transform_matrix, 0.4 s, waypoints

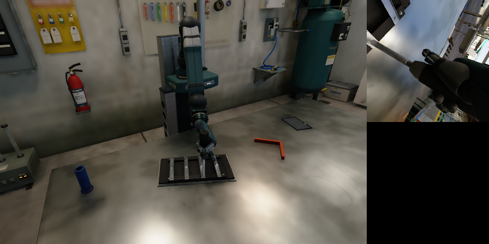R 708 -285 156, 40 -80 -45, 82 53 -21, 0, tips 66 96 79, 21 32 73, 5 29 65. Base. Camera 1212 -543 600, -81 35 -47, 42 91 -5
matrix: -0.414 0.818 0.400 0.708 0.286 0.534 -0.796 -0.285 -0.864 -0.215 -0.455 0.156; gripper: 0.000; thumb: 0.066 0.096 0.079; index: 0.021 0.032 0.073; middle: 0.005 0.029 0.065
base: 0.000 0.000 0.000

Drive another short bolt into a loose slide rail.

matrix: -0.414 0.817 0.402 0.708 0.285 0.536 -0.795 -0.286 -0.864 -0.215 -0.455 0.152; thumb: 0.064 0.095 0.080; index: 0.022 0.033 0.065; middle: 0.005 0.035 0.056
